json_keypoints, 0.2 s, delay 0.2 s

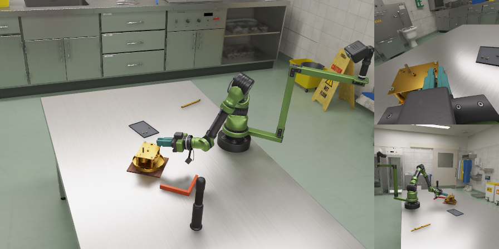R 311 -277 107, 8 -98 -20, -100 -8 0, 9. Camera 1715 333 1079, -82 -28 -50, -36 93 7
{"arm": {"points": [301.1, -159.4, 130.8, 325.0, -275.4, 106.7, 296.5, -277.8, 106.7]}}

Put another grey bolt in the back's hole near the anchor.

{"arm": {"points": [300.8, -159.9, 126.8, 324.6, -275.8, 102.6, 296.9, -278.1, 102.6]}}
